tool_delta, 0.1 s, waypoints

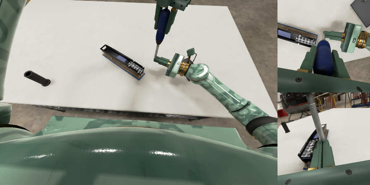R 91 380 330, -88 8 47, 48 0 88, 1. L 84 221 334, 0 100 0, 83 0 -56, 32. Base. Camera 489, 0 93 36, 100 0 0

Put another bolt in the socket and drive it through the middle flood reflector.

R500499500500500500499 L500500501500499501468 B500499500
